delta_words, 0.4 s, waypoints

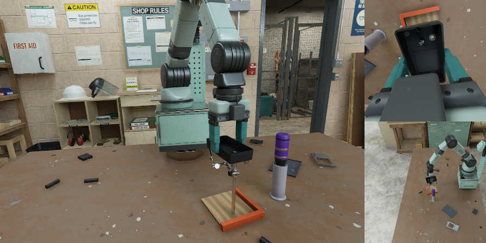R 115 191 494, 0 100 1, -94 0 -35, 69. Camera 391, -1 24 97, 100 4 0

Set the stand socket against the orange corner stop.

R right 1 down 2 near 1 tipaway 0 open 22
